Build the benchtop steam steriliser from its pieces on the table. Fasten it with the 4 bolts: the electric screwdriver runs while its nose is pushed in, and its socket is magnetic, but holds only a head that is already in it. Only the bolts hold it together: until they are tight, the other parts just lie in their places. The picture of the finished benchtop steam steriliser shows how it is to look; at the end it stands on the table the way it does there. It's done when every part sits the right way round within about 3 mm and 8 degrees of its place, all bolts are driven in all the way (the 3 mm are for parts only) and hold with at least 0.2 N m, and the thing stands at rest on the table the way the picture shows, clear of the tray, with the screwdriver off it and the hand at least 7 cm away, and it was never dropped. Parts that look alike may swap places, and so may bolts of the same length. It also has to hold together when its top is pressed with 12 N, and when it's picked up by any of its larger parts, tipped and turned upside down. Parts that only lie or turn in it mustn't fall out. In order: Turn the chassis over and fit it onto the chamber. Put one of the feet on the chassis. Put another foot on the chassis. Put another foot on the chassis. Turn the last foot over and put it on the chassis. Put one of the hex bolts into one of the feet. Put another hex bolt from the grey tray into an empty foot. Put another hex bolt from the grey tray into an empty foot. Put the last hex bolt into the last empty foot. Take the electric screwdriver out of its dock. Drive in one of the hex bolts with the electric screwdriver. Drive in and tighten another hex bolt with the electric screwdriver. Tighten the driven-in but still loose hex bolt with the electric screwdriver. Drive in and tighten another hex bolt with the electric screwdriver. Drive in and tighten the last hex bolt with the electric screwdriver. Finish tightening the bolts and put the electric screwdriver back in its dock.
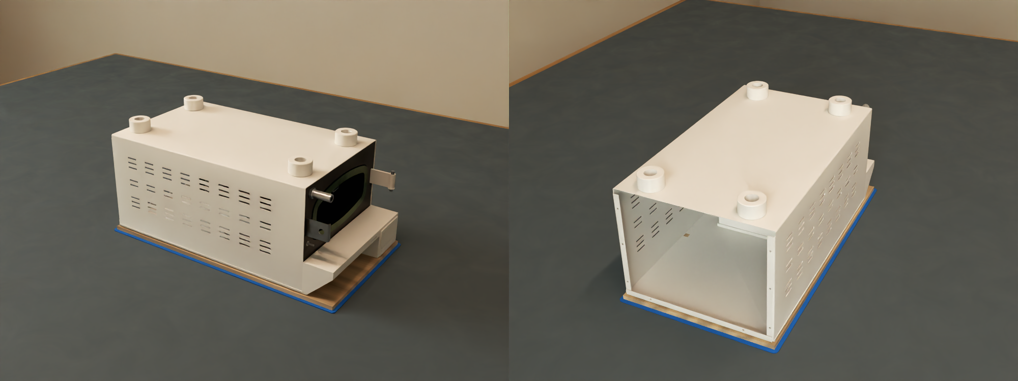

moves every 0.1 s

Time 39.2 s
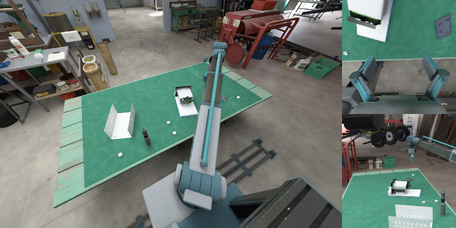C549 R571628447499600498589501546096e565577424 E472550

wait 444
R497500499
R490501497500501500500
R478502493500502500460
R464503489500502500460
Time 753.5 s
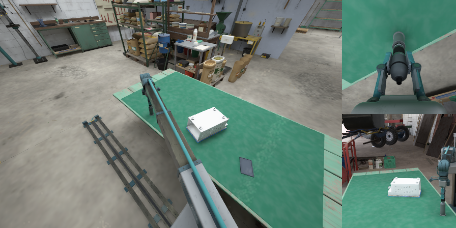C547 R454667443499600501528501404030e462611420 E544546

R501503500
R501504499
R500504499
R500504499
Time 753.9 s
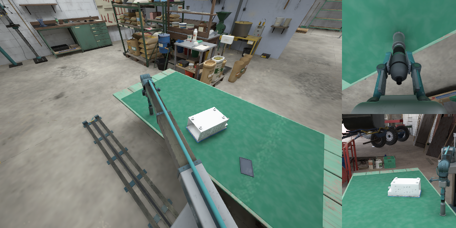C547 R454668443499600501528501404030e462613420 E544546

R500499500500500500500
hold
hold
hold
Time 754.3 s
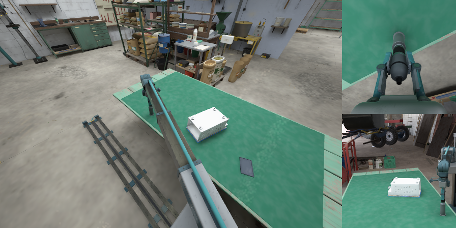C547 R454668443499600501528501404030e463613419 E544546

hold
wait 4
R500500500500500500520
hold
R501500499
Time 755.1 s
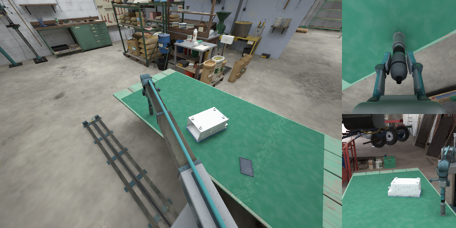C547 R454668443499600501528501404035e463613420 E544546

hold
R500500500
R500495500
R500489500
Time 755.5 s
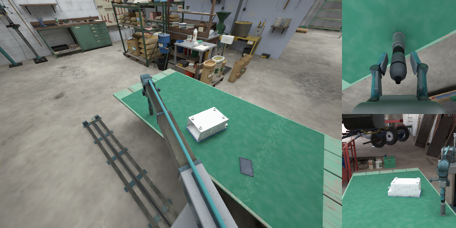C547 R454668443499600501528501404050e463612420 E544546

R500478500
R501469500
R500462500
R500461499
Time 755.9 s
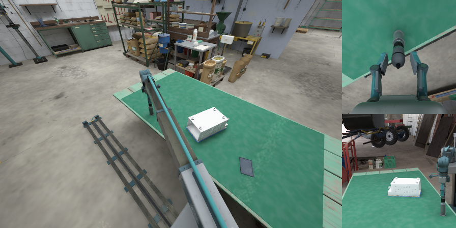C547 R454658443499600501528501404050e463604420 E544546

R499465499
R499473500
R499483500
hold
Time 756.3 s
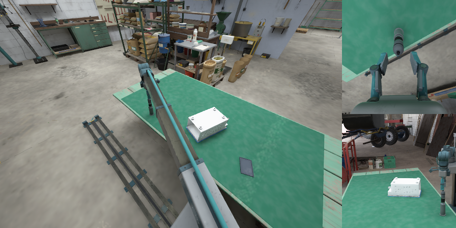C547 R454648443499600501528501404050e462594420 E544546

R500497500
hold
hold
hold
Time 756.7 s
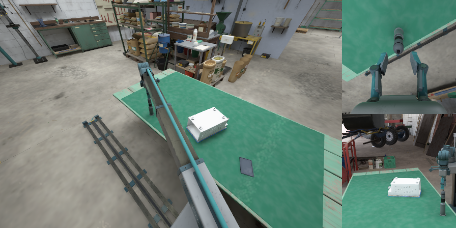C547 R454647443499600501528501404050e462593420 E544546

hold
hold
hold
hold
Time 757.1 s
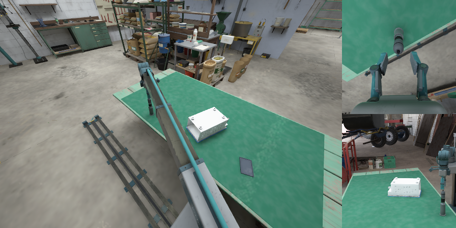C547 R454647443499600501528501404050e462594420 E544546

done
